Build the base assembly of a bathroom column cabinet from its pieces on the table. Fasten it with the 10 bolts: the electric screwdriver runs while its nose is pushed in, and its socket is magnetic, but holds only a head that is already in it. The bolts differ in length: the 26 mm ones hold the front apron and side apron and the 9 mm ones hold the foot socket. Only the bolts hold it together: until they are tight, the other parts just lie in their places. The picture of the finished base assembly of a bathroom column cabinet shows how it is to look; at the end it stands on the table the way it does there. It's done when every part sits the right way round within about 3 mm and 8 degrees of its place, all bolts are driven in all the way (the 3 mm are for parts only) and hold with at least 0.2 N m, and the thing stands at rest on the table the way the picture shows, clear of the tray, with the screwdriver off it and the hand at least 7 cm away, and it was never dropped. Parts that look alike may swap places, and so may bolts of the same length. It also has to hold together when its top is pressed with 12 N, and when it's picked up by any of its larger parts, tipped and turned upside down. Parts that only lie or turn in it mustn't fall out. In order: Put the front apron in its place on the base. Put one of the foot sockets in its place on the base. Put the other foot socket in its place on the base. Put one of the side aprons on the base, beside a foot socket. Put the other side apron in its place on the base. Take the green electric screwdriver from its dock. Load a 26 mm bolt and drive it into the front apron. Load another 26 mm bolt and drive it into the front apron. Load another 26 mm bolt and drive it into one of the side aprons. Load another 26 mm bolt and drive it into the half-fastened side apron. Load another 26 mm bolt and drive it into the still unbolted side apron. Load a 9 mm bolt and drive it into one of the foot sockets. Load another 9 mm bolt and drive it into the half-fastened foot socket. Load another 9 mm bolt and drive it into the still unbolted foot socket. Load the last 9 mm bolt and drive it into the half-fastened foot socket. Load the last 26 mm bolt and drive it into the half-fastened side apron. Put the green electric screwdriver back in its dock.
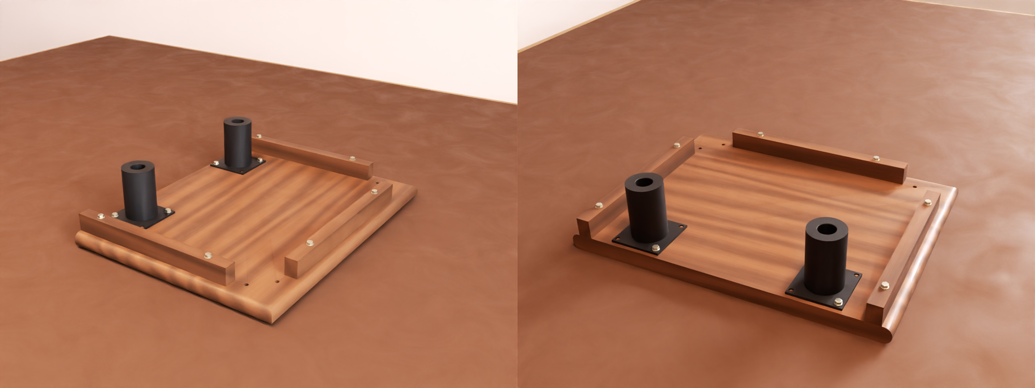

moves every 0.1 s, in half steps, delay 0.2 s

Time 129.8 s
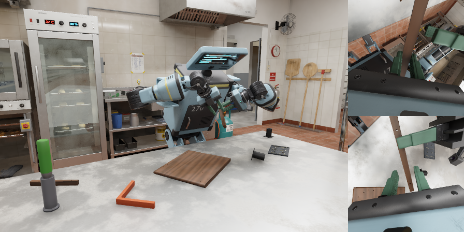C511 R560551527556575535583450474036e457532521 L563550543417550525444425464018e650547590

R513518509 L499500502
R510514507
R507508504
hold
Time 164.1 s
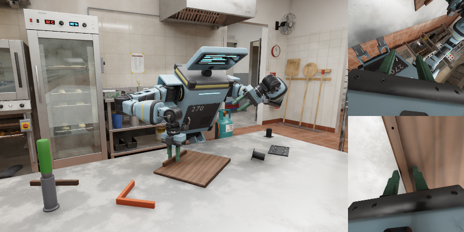C511 R501603496500600500585500447032e435540537 L587549549424563519436433463047e664542602

R502458501 L573532560495490473500
R501448498 L574530558495492473500e541484576
R501446498 L575530557498492472500
R499454497 L576530555498490472500
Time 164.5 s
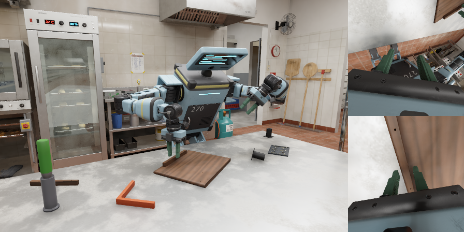C511 R501597497500600500585500448032e435539537 L604556562437577510427445460054e676540619

R499466497 L575530557498490472500
R498480499 L577528560500490473505e521486584
R500492500 L579528561500490473500
L579530561500490473500
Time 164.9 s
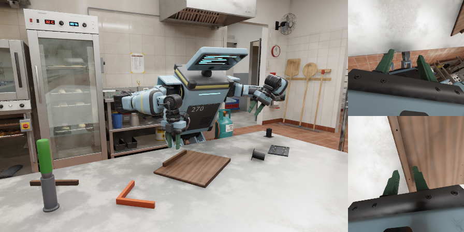C511 R501587496500600500585500447032e435537536 L620563575454589504420460455054e683538636

L576530559502490472500
L576528559502490472500
L576528559501490471500
L576528559500492473503
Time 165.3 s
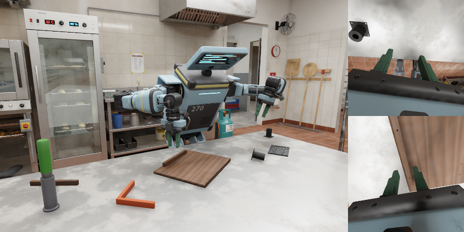C511 R501586496500600500585500448032e435536536 L637569588472596501417477449059e686535655

L568530558501492476500
L556532550501492480496
L541532535501494485500
L527528522501496489500
